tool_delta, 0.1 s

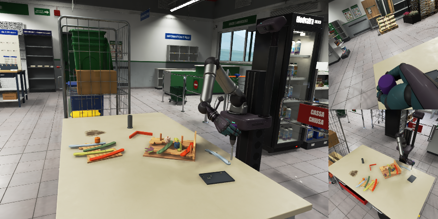R 409 381 1179, 83 56 -9, -13 3 -99, 0, tips 16 42 123, 23 55 125, 7 56 124, -11 44 56, -22 42 51. Base. Camera 573, 1 22 98, 100 -3 0

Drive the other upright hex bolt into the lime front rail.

R501500499500500500500t501508497i500496499m499497498r500500500l501500500
